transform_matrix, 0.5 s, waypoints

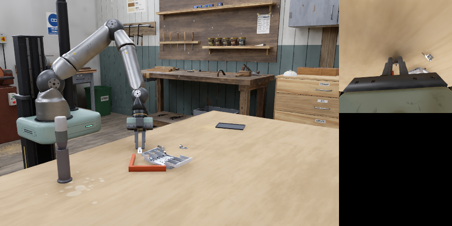R 426 161 18, 30 -34 -89, 73 68 -1, 16. Base. Camera 1292 -700 430, -62 76 -22, 77 63 0
matrix: -0.606 0.735 0.304 0.426 0.652 0.678 -0.339 0.161 -0.455 -0.007 -0.891 0.018; gripper: 0.016
base: 0.000 0.000 0.000

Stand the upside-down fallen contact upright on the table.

matrix: -0.606 0.735 0.304 0.426 0.652 0.678 -0.339 0.161 -0.455 -0.007 -0.891 0.053; gripper: 0.013
